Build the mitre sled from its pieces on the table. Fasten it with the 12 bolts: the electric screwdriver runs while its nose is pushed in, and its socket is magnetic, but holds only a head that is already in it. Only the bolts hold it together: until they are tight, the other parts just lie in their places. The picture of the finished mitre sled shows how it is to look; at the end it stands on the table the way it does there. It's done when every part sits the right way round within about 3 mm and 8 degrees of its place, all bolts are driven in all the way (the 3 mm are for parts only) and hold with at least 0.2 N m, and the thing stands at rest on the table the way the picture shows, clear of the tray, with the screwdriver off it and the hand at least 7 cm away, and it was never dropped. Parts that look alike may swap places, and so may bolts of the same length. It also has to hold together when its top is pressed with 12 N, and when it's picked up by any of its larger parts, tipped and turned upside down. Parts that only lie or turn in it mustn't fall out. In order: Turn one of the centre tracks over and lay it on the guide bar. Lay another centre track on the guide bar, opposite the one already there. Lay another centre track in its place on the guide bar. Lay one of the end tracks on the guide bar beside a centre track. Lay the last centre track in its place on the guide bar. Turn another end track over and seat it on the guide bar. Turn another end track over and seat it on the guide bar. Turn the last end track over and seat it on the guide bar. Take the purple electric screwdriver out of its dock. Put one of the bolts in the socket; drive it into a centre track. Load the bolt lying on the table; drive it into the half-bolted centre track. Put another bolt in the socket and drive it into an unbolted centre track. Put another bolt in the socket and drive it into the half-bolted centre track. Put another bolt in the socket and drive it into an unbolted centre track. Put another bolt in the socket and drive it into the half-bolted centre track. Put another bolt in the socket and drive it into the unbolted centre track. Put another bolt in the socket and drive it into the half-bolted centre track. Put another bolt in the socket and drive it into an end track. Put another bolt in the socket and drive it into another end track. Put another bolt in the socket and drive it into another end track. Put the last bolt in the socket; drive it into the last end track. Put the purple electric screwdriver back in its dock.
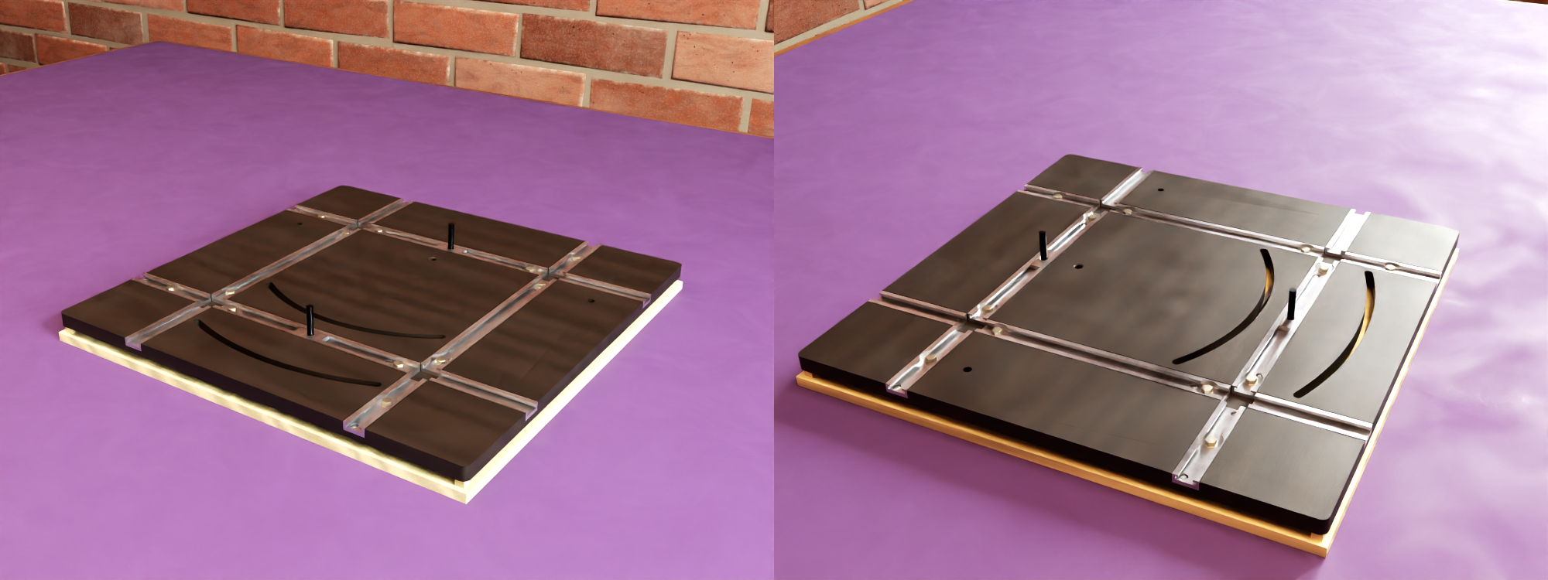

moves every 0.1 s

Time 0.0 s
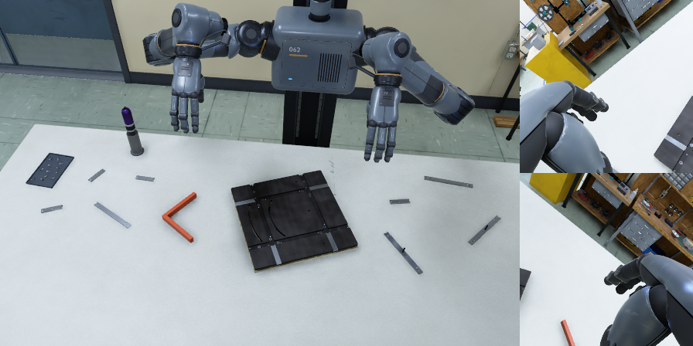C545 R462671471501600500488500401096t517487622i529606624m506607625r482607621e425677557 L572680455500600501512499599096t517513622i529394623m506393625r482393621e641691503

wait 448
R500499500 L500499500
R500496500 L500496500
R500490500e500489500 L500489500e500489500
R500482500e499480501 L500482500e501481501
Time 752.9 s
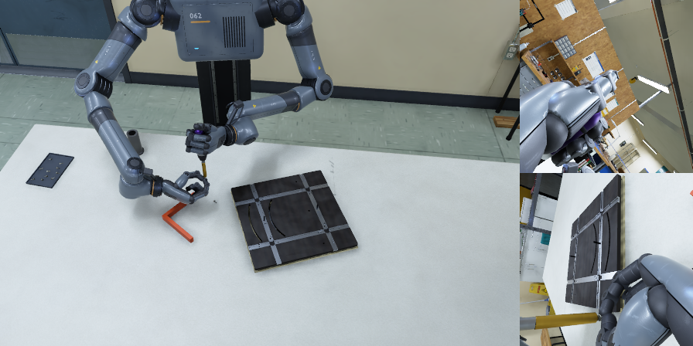C545 R461744482578493563555557439000t517540607i524550609m506544568r487542560e371700541 L447697483404473499494520598000t568406579i525453584m506462574r487461573e552723572

L500502500
hold
hold
L500500501
L500500502
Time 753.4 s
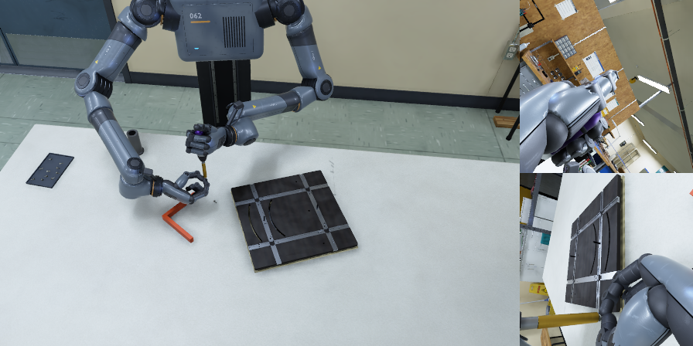C545 R461744482578493563555557439000t517540607i524550609m506544568r487542560e371700541 L447698483404473499494520598000t568406579i525453584m506462574r487461573e553722571

hold
L499500501
L498500499
L499500498
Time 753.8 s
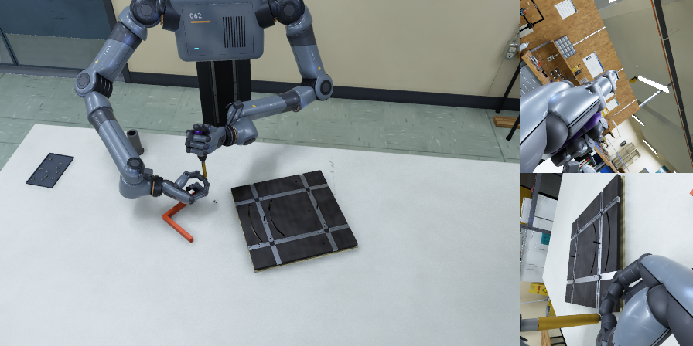C545 R461744482578493563555557439000t517540607i524550609m506544568r487542560e371700541 L446698483404473499494520598000t568406579i525453584m506462574r487461573e552723571

R500499500 L501500498
L502499499
L502499501
L502500502
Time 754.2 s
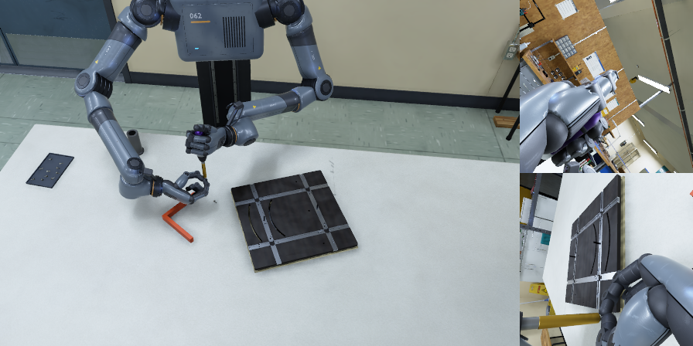C545 R461744482578493563555557439000t517540607i524550609m506544568r487542560e371700540 L447698483404473499494520598000t568406579i525453584m506462574r487461573e553722571

L501500502
hold
L499499501
hold
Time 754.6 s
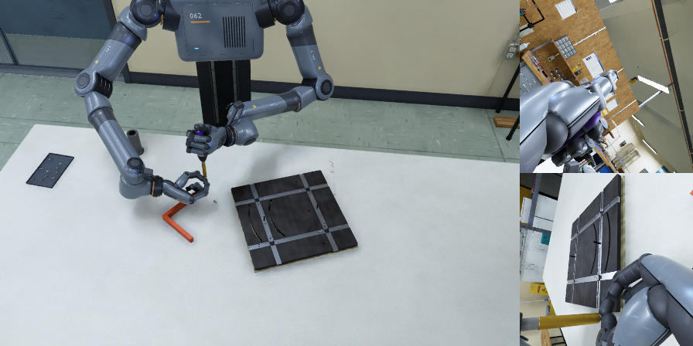C545 R461744482578493563555557439000t517540607i524550609m506544568r487542560e371700540 L447698483404473499494520598000t568406579i525453584m506462574r487461573e553722571

L499500500
hold
L500500499
L501499500
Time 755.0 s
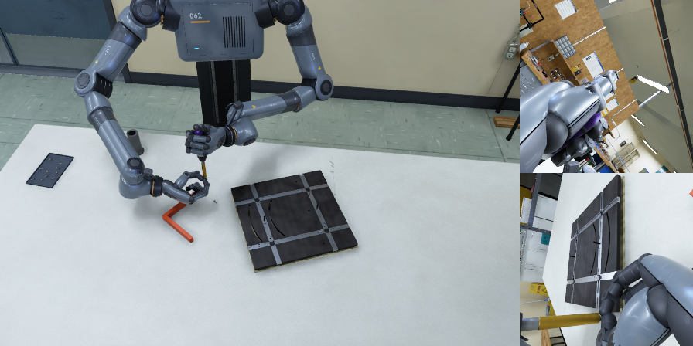C545 R461744482578493563555557439000t517540607i524550609m506544568r487542560e371700540 L447698483404473499494520598000t568406579i525453584m506462574r487461573e553722571

hold
hold
L500500500
hold
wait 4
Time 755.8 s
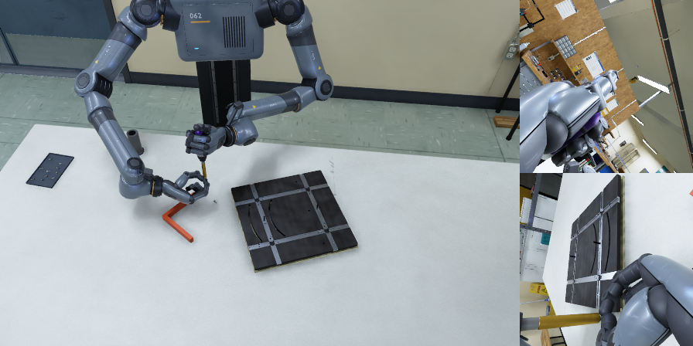C545 R461744482578493563555557439000t517540607i524550609m506544568r487542560e371700540 L447698483404473499494520598000t568406579i525453584m506462574r487461573e553722571

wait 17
R500499500500501500500
R500499500500505500500
R499499501500509500500 L500499501
R499499502500512500500 L500499501
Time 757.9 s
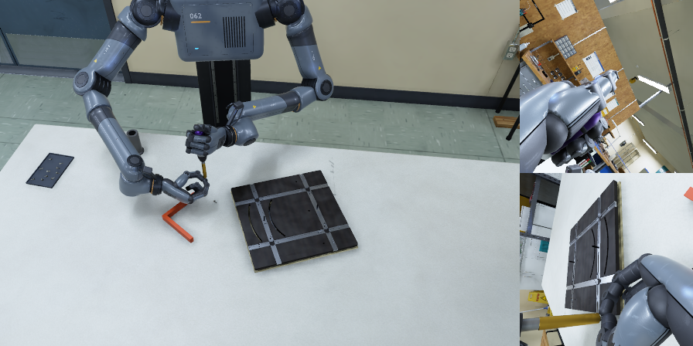C545 R461744481583493555549557434000t517540607i524550609m506544568r487542560e367700545 L447698483404473499494520598000t568406579i525453584m506462574r487461573e553722571

R499499502500515500500
R499501502500516500500
R499501501500516500500
R499501501500517500500
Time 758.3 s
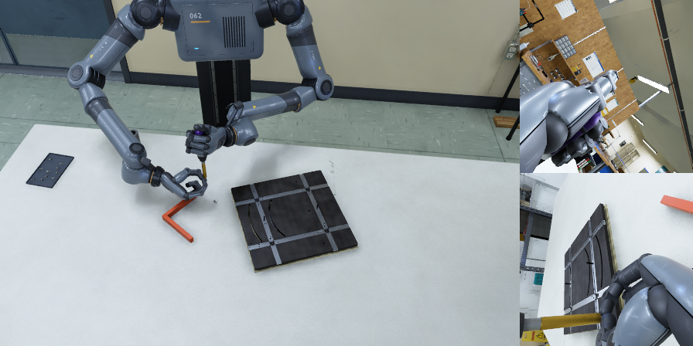C545 R462744481593493537534557425000t517539607i524550609m506544568r487542560e363699552 L447698483404473499494520598000t568405579i525453584m506462574r487461573e553722571

R499501502500517500500 L500500500m500499497
R500501503500517500500e489493512
R500500502500517499500 L500500501
R500500502500517499500
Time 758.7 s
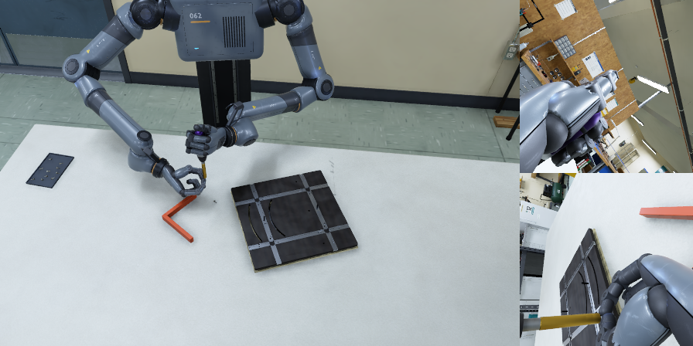C545 R461744481599493511514557419000t517540607i524550609m506544568r487542560e358696558 L447698483404473499494520598000t568405579i525453584m506462574r487461573e553722571

R500500502500516500500
R500499502500516500500 L500500500
R501499501500517500500 L500501500
R501500501500517500500 L500501500501500499500
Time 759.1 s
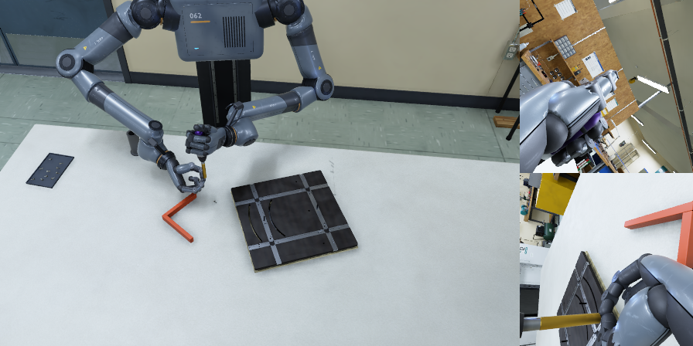C545 R461744481599492487493557418000t517540607i524550609m506544568r487542560e355690555 L447698483404473499494520598000t568406579i525453584m506463574r487461573e553722571

R500500501500517500500
R500499502500517500500
R501499502500516500500
R501500502500515500500t502504498i500497498
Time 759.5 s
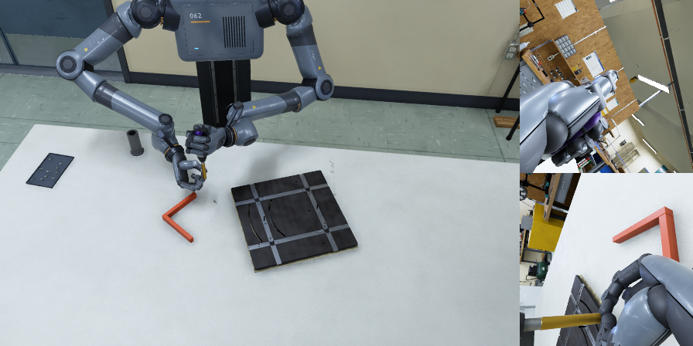C545 R461744481592493462473557422000t517540607i524550609m506544568r487542560e356691553 L447698483404473499494520598000t568406579i525453584m506463574r487461573e553722571

R501500501500514500500 L501500500
R501500501500512500500
R501500501500508500500
R501500501500504500500
